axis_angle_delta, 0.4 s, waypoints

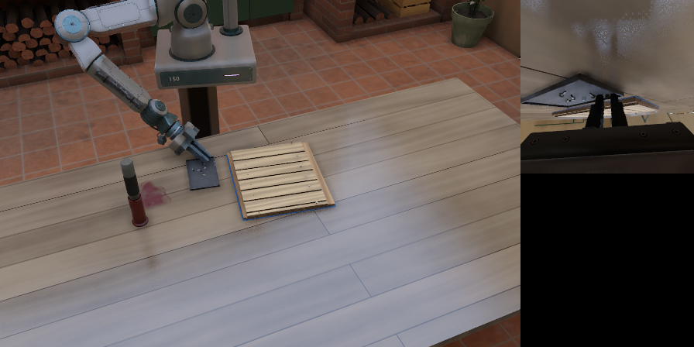R 403 20 19, 34 69 -64, -90 44 0, 10. Base. Camera 1711 56 1097, -74 8 -66, 12 99 0

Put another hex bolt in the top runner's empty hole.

position: 0.1 0.1 -0.3; gripper: 0.6
base: 0.0 0.0 0.0
